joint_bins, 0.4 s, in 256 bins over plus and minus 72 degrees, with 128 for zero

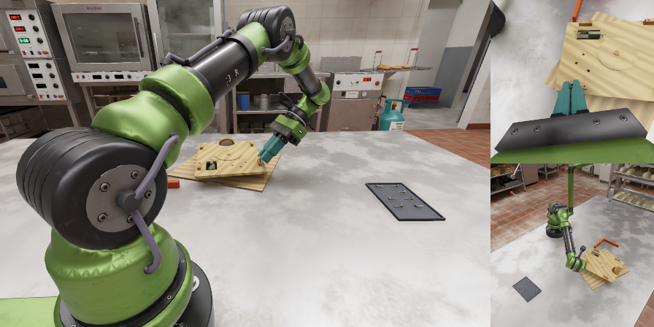R joints 37 61 1 58 -20 124 -14, 407 -193 61, -24 66 -71, 94 35 1, 6. Camera -174 -122 314, 90 -2 -43, -3 -100 -1

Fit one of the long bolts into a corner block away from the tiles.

128 129 128 127 128 128 128 15
